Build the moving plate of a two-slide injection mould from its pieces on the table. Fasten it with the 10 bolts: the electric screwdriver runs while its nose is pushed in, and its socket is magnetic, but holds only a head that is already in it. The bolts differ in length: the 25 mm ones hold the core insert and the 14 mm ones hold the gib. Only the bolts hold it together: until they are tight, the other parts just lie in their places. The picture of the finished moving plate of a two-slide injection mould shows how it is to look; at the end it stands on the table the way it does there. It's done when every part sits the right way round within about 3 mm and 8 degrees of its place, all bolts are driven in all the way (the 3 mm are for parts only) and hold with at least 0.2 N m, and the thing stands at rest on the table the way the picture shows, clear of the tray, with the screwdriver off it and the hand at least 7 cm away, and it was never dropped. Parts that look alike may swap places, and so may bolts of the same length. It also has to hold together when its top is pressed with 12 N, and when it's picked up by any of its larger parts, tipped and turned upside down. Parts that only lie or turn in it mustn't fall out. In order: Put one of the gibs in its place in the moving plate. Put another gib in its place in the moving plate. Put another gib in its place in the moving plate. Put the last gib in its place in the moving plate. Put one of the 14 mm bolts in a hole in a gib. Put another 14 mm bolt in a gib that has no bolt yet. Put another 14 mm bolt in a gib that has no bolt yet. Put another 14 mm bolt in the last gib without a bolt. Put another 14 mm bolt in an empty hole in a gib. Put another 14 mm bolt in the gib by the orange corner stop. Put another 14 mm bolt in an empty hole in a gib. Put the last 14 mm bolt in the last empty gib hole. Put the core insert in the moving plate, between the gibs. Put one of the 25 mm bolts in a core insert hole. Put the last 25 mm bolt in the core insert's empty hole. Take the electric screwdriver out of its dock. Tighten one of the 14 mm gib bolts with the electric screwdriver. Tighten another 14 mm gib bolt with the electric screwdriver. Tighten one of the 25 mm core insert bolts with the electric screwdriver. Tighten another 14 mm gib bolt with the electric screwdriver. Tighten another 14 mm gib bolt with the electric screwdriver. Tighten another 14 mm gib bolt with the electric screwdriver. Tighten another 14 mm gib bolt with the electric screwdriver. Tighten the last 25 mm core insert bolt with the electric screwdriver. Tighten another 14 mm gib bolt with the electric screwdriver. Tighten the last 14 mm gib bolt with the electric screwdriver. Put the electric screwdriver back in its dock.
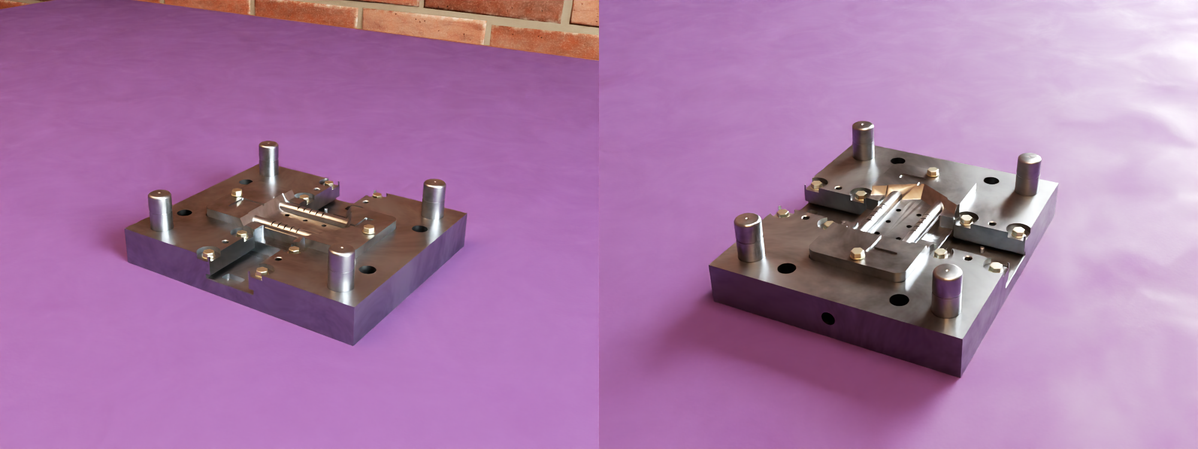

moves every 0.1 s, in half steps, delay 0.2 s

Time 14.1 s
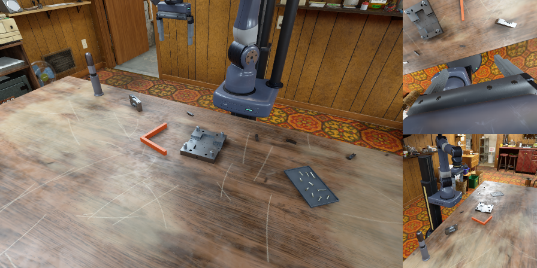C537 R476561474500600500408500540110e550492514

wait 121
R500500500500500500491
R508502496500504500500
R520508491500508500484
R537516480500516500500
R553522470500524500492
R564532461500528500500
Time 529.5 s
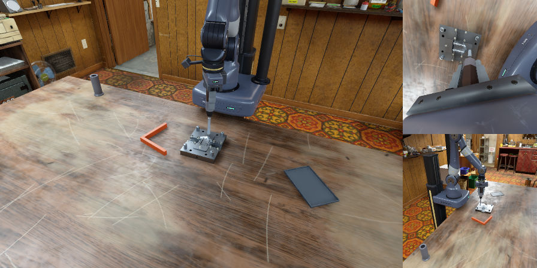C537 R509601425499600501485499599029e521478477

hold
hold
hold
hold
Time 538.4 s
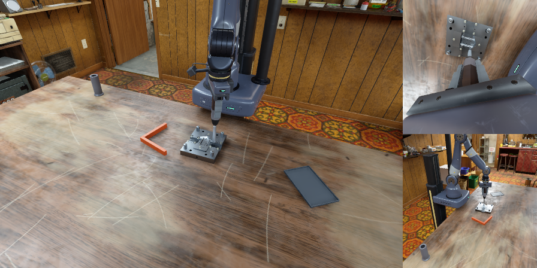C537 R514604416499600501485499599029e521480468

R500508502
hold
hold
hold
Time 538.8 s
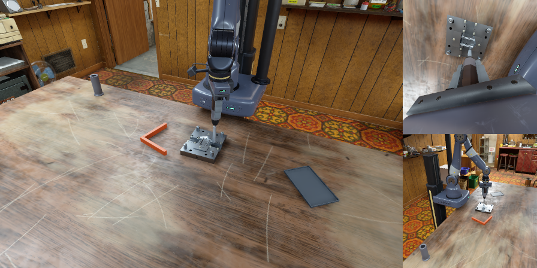C537 R514604416498600501485499599029e521480468

R502506502
hold
hold
hold
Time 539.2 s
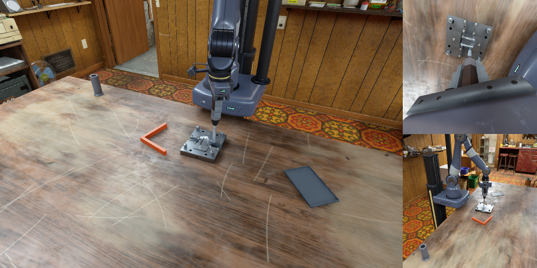C537 R514604416498600501485499599029e521480468

hold
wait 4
R500504502
R500500502
R500492500
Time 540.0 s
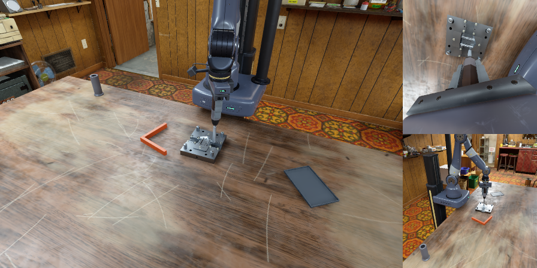C537 R514604416498600501485499599029e521480468

R502484500
R508478498
R516472495
R522478491
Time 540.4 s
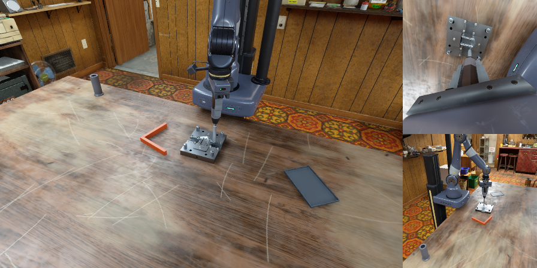C537 R514602416499600501485499599029e521479469

R526488491
R522500493
R514510495
R508514498
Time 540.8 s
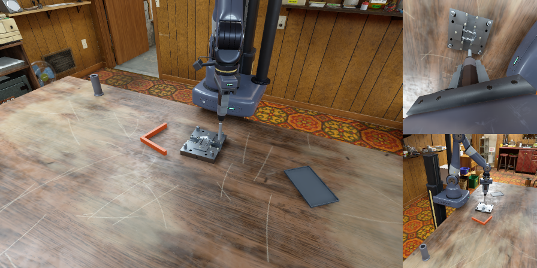C537 R519599414499600501485499599029e522479472

R502512500
R498510500
R498508500
R498510500
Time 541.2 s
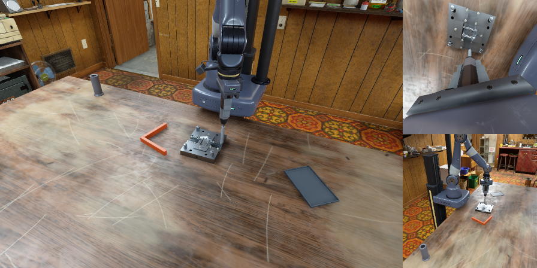C537 R521601413499600501485499599029e523479469

R498512500
R498510502
R500510506
hold
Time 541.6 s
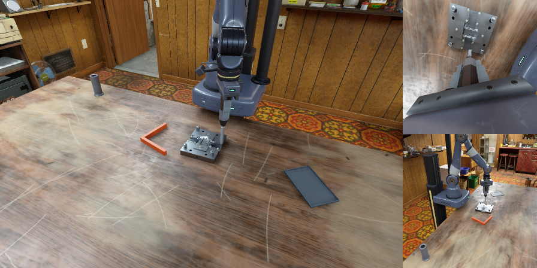C537 R520602413499600500485500599029e523479468

R504512504
hold
hold
hold
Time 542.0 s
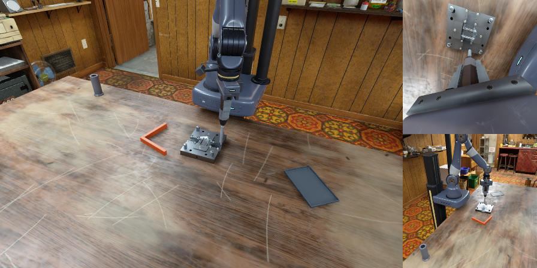C537 R521602413499600502485498599029e523480467

hold
hold
R500506502
hold
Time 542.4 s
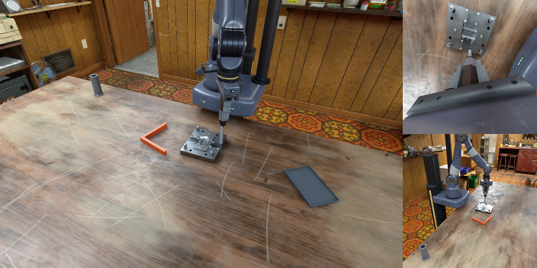C537 R521603413499600501485499599029e523480467

R500506502
R498508502
hold
hold
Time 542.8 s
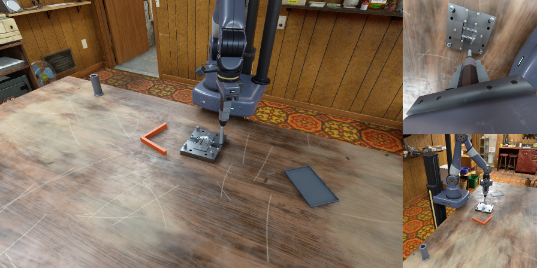C537 R521603413499600501485499599029e523480467

hold
hold
R500506502
hold
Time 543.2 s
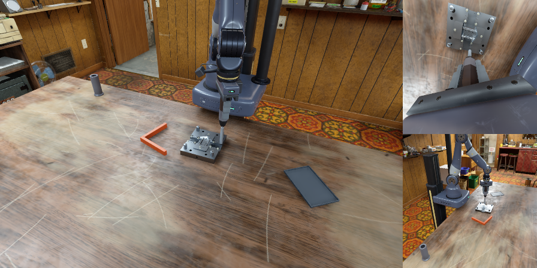C537 R520603413499600501485499599029e523480467

hold
R500508500
hold
R500506502
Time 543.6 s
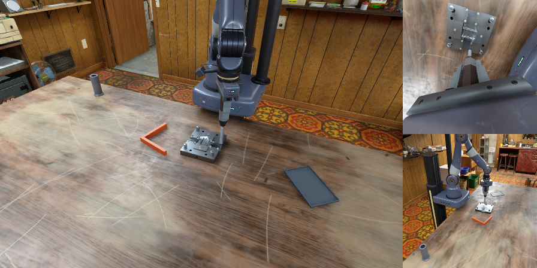C537 R521603413499600501485499599029e523480467

hold
R500506502
hold
hold
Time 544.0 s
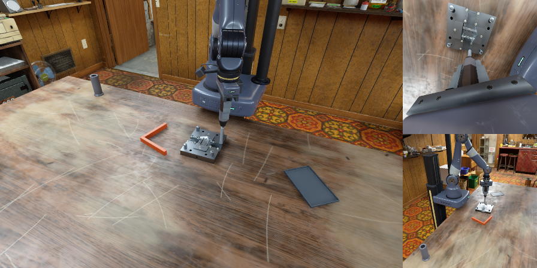C537 R521604413499600501485499599029e523480467

hold
R500508502
hold
hold
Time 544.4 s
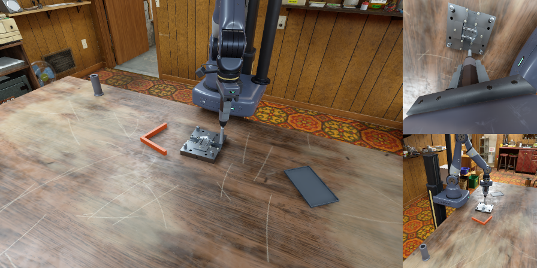C537 R521604413499600501485499599029e523480467

hold
hold
hold
R498508502
